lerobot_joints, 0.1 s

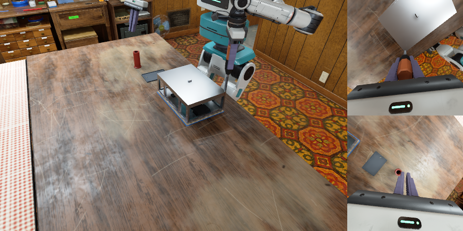R joints 87 62 -74 111 -100 91 27, 497 -299 999, 31 0 -95, 33 -94 11, 8. L joints 95 71 -77 107 -83 106 -3, 409 370 1024, -1 0 -100, -64 -77 1, 34. Torso joints 357. Base. Camera 1174 946 1522, -47 -60 -65, -78 62 0
{"right_j1.pos": 86.9, "right_j2.pos": 62.4, "right_j3.pos": -74.1, "right_j4.pos": 111.4, "right_j5.pos": -100.2, "right_j6.pos": 90.7, "right_j7.pos": 27.5, "right_grip.pos": 6, "left_j1.pos": 95.4, "left_j2.pos": 70.8, "left_j3.pos": -77.5, "left_j4.pos": 106.6, "left_j5.pos": -82.8, "left_j6.pos": 106.4, "left_j7.pos": -2.6, "left_grip.pos": 26, "t1.pos": 356.6, "forward.pos": 0.0, "left.pos": 0.0, "turn_left.pos": 0.0}

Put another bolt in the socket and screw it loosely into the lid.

{"right_j1.pos": 86.9, "right_j2.pos": 62.4, "right_j3.pos": -74.1, "right_j4.pos": 111.5, "right_j5.pos": -100.2, "right_j6.pos": 90.6, "right_j7.pos": 27.5, "right_grip.pos": 7, "left_j1.pos": 95.2, "left_j2.pos": 70.8, "left_j3.pos": -77.5, "left_j4.pos": 106.8, "left_j5.pos": -83.0, "left_j6.pos": 106.3, "left_j7.pos": -2.5, "left_grip.pos": 19, "t1.pos": 356.7, "forward.pos": 0.0, "left.pos": 0.0, "turn_left.pos": 0.0}
